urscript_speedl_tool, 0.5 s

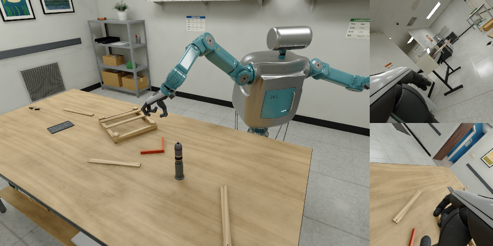R -148 488 929, -1 100 0, -98 -1 20, 28, tips 16 17 107, 16 77 107, 6 44 74. L 972 500 921, -4 91 -42, 8 42 90, 96, tips 15 12 123, 21 -106 124, 4 -106 125. Base. Camera 761, -1 49 87, 100 2 0

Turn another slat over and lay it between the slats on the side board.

speedl(in_tool([0.000, 0.000, 0.000, 0.00, 0.00, 0.00]), a=5) # right
rq_move(181) # right
set_thumb([0.000, 0.000, 0.000]) # right
set_index([0.000, 0.000, 0.000]) # right
set_middle([0.000, 0.000, 0.000]) # right
speedl(in_tool([0.000, 0.000, 0.000, 0.00, 0.00, 0.00]), a=5) # left
rq_move(0) # left
set_thumb([0.000, 0.000, 0.000]) # left
set_index([0.000, 0.000, 0.000]) # left
set_middle([0.000, 0.000, 0.000]) # left
set_base([0.095, 0.089, 0.038])
